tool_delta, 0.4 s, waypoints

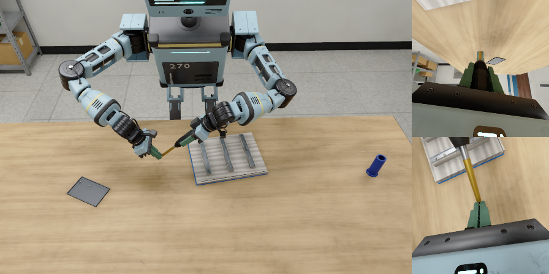R -196 1029 856, 53 85 2, 3 1 -100, 2. L -82 934 857, -72 70 -1, -15 -16 -98, 29. Base. Camera 1871, 0 73 68, 100 0 0

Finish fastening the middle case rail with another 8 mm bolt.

R501499500500500499515 L499501500499500500471 B500500500
